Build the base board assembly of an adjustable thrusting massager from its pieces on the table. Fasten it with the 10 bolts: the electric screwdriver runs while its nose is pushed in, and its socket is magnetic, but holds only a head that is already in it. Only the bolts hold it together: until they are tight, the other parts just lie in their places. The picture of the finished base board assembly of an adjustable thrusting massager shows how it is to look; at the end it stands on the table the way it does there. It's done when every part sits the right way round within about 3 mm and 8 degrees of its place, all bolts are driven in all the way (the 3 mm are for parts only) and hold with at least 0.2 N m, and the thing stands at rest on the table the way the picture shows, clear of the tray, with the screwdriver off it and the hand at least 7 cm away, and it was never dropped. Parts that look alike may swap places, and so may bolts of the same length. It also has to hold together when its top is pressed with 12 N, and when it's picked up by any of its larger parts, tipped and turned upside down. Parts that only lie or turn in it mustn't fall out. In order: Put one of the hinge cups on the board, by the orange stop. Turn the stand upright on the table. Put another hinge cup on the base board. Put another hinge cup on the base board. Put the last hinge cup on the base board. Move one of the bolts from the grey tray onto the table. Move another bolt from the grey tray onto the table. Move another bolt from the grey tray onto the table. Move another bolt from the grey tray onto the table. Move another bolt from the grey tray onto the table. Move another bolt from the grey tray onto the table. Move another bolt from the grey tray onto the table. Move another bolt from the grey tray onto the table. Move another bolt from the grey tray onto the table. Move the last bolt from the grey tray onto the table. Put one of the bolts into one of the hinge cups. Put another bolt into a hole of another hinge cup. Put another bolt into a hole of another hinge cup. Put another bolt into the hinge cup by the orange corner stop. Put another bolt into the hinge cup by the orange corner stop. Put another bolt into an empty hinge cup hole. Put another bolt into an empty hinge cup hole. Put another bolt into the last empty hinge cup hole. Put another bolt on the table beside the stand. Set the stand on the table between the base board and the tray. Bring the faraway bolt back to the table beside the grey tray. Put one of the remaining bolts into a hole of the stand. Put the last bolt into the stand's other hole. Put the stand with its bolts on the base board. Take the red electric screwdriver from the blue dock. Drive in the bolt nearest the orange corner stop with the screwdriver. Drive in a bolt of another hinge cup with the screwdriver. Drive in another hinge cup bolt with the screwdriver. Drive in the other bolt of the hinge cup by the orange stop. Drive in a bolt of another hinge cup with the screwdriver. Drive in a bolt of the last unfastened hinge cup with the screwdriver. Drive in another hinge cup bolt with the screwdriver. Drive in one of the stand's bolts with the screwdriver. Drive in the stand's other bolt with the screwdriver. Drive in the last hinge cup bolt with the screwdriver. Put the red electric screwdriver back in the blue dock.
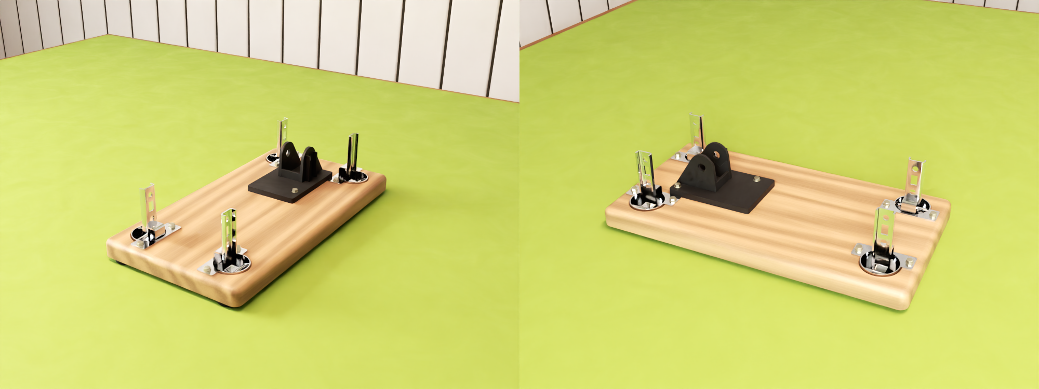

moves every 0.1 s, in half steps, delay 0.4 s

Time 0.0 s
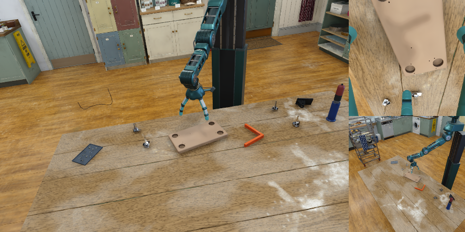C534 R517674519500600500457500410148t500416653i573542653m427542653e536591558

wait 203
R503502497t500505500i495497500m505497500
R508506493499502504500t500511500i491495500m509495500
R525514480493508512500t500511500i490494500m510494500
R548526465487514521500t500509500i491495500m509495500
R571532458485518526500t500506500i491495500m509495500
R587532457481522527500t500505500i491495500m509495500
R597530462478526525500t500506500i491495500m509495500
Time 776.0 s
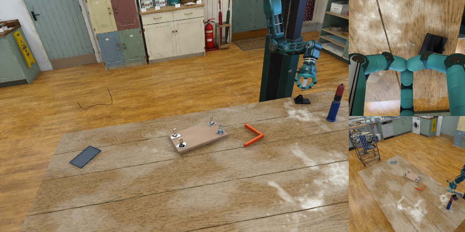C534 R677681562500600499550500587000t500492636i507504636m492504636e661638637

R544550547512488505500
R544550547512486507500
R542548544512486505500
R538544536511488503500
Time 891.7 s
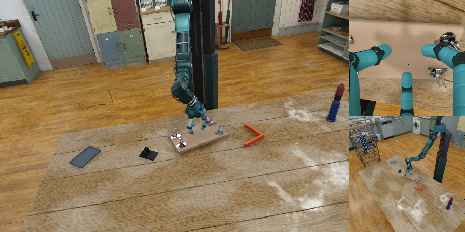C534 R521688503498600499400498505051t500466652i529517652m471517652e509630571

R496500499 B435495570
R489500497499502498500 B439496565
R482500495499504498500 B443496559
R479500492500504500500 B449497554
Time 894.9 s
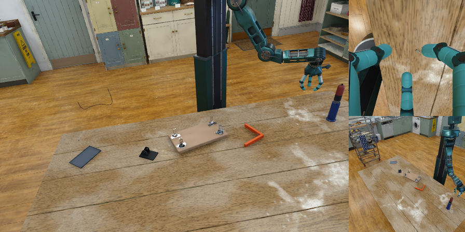C534 R697688579500600498462498408051t500466652i529517652m471517652e629630591

R492498488
R499500496500502500500
hold
R501500498
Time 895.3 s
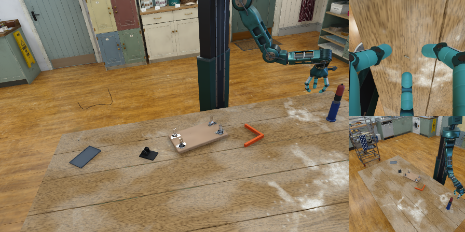C534 R699688571500600498459498409051t500466652i529517652m471517652e633630586

hold
R498500499
hold
R500500500
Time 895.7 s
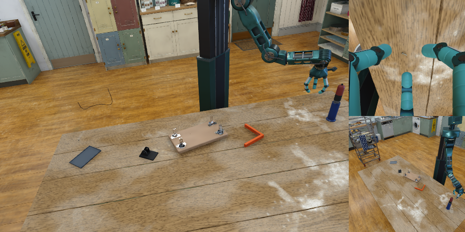C534 R698688570500600497457498410051t500466652i529517652m471517652e632630586

hold
hold
R498502501t500505500i495497500m505497500
R492508500504502499500t500511500i491495500m509495500
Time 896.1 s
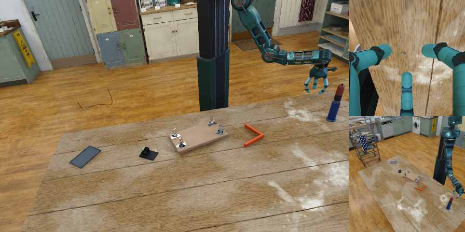C534 R698688570500600497457498410051t500466652i529517652m471517652e632630586

R480522498509506495500t500512500i490494500m510494500
R465542494514508492500t500512500i490494500m510494500
R452554492520510490500t500511500i490494500m510494500
R446560493522514489500t500505498i493496497m507496497
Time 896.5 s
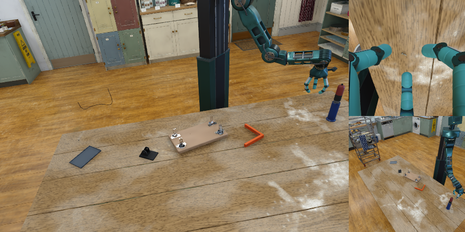C534 R698688570500600497457498410050t500467652i529516652m471517652e632630586

R455554495518512490500t500513493i483490490m517490490
R472538496513506494500t500521489i475485483m525485483
R487522498t500520490i477486484m523486484
R498512499502502499500i482490487m518490487
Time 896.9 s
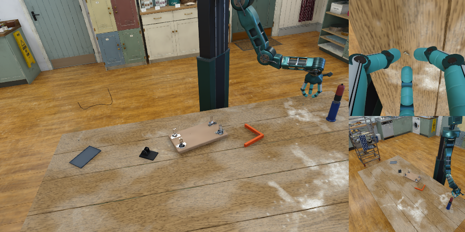C534 R691696569506600508452509413021t500482653i517510653m483510653e625633585

R500506500
Rt500512493i483490489m517490489
Rt500511494i485491490m515491490
Rt500510494i485492490m514492490
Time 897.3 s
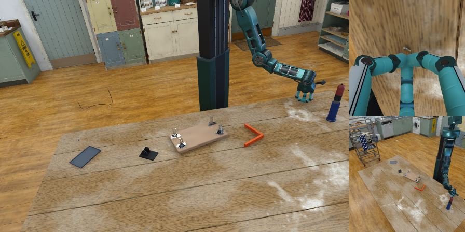C534 R685705568511598517448521417000t500493648i506503647m494503647e620635584

Rt500510495i487492491m513492491
Rt500507497i490494494m510494494
Rt500506497i491495495m509495495
Rt500502499i496497498m504497498
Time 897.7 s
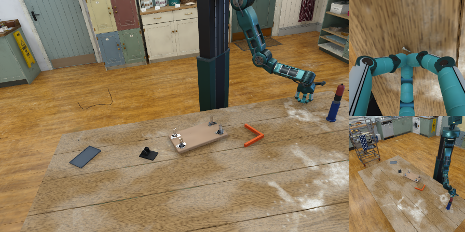C534 R685706568511598517448521417000t500493649i506503648m494503648e620635584

Rt500495502i503502502m497502502
Rt500491503i508505504m492505504
Ri508505503m492505503
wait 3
Rt500503500i497499500m503499500
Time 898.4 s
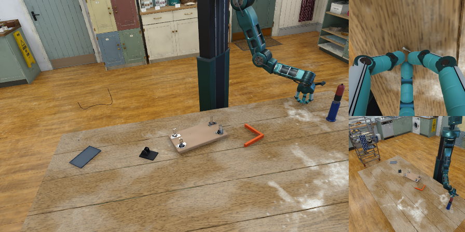C534 R685706568511598517448521417009t500486652i511506651m489506651e620635584

Rt500504498i495497498m505497498
Rt500512494i486492492m514492492
Rt500518490i478487485m522487485
hold
Rt500511495i486492491m514492491
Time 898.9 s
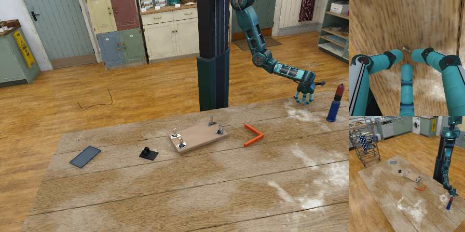C534 R685706568511598517448521417015t500485652i514508652m486508652e620635584

Rt500509496i487493492m513493492
Rt500508496i488493493m512493493
Rt500493503i506503504m494503504
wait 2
Rt500498501
hold
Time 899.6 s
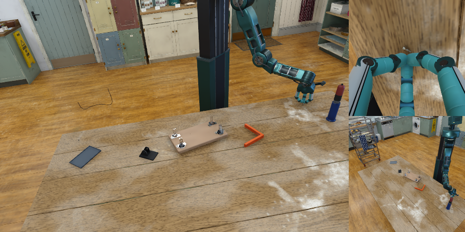C534 R685706568511598517448521417000t500493649i506503649m494503648e620635584

hold
hold
hold
hold
R505504503
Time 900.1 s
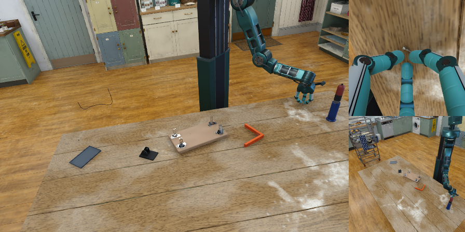C534 R685706568511598517448521417010t500486652i511507652m489507652e620635584

R509510508500502500500
R511514509500504500500
R511514509
R508512506500502500500
R503512503
R500508500
R500506500t500502500i499499500m501499500
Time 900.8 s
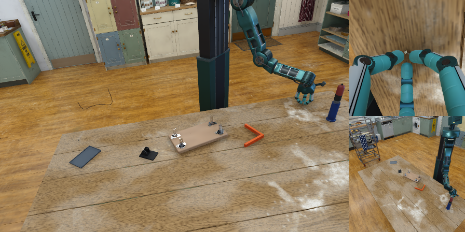C534 R686708570511598517446521418010t500486652i511507652m489507652e621635584

Rt500504500i496498500m504498500
Rt500504500
Rt500504500i496498500m504498500
Rt500504500i496498500m504498500
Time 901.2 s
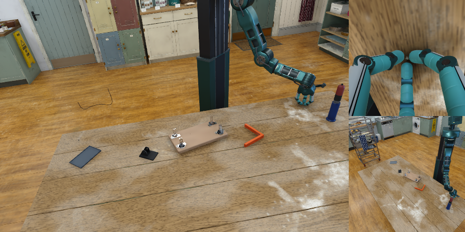C534 R687710571511598517446521419010t500486652i511507652m489507652e622634584

Rt500504500i496498500m504498500
Rt500501499i498499499m502499499
Rt500505497i493496495m507496495
Ri494497496
